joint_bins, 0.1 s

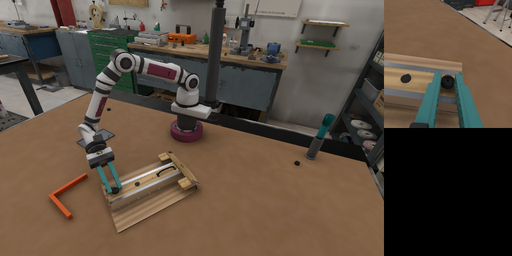R joints 32 61 89 51 81 9, 481 -47 71, 44 78 -45, 87 -49 0, 21. Camera 785 336 599, -78 -30 -55, -39 92 4

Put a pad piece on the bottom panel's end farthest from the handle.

128 128 128 128 128 128 48
